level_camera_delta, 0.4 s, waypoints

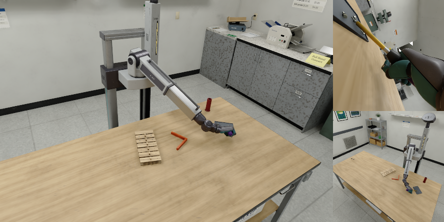R 558 1031 1266, 63 71 -30, 77 -54 34, 0, tips 35 66 101, 19 32 73, 5 29 74, -8 26 68, -20 28 67. Base. Camera 1815, 4 55 84, 100 -6 0

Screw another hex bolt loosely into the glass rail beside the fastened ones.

R501502507500500500500t497502498i502499495m500500500r499501496l503501485
